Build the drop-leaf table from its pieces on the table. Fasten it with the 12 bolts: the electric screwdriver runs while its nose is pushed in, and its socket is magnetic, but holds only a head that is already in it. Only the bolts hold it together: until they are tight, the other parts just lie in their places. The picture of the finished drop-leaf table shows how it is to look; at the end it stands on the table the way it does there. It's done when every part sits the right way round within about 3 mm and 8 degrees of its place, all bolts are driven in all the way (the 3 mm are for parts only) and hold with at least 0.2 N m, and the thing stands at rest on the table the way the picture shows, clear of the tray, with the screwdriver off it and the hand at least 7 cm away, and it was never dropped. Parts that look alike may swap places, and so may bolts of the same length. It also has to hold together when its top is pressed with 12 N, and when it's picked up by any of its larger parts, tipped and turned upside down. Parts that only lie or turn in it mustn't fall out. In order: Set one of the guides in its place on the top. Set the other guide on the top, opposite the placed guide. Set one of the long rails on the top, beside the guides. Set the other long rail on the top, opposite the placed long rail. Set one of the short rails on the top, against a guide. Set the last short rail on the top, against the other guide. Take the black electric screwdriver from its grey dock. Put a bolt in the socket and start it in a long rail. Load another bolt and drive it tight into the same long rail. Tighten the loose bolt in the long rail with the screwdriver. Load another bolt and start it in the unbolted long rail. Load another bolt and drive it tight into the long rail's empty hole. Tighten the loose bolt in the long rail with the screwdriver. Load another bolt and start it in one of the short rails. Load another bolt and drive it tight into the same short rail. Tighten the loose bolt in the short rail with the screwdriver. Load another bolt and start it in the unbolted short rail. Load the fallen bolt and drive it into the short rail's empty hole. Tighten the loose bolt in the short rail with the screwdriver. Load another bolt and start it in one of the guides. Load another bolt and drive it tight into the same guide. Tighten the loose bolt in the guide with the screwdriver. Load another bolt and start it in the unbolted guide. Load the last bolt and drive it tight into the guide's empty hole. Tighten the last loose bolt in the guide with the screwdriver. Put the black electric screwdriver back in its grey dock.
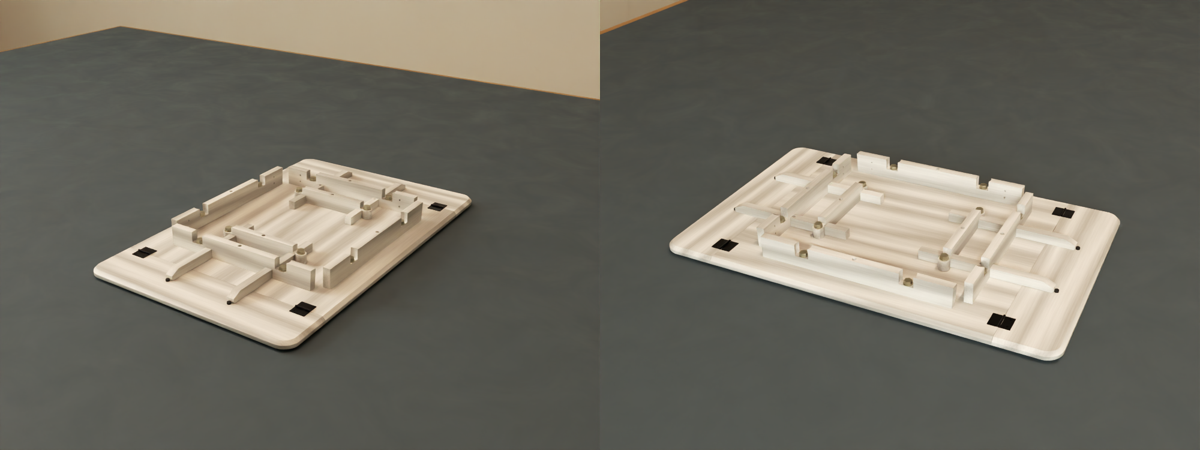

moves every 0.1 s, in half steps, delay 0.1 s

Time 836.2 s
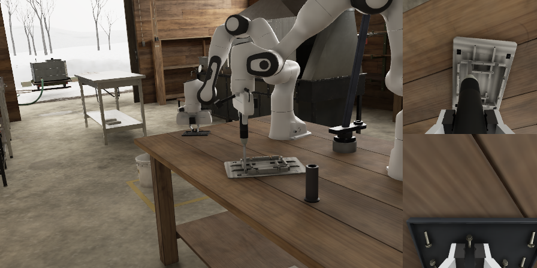C514 R485631783501600499598499482010e554491768 L538582607498600498489501599032e641478577

R500504500
R502504501
hold
R501502498
hold
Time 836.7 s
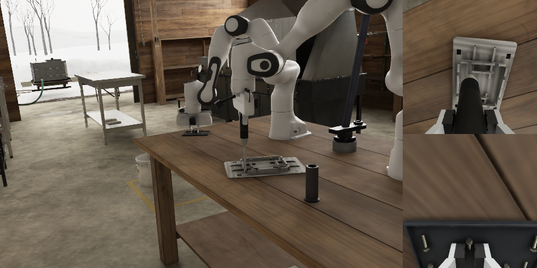C514 R485632783501600500598499482010e554491769 L538583607498600498489501599032e641478577

hold
L500502500
L500498500
L502498501
hold
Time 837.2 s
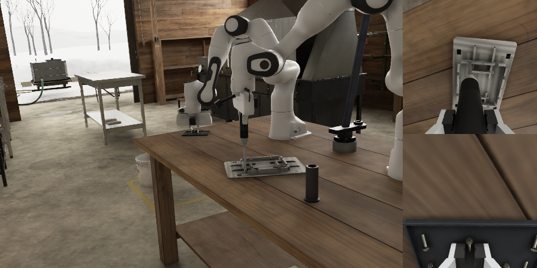C514 R485632783501600500598499482010e553491769 L538582607498600498489501599032e641478577

hold
hold
hold
hold
hold
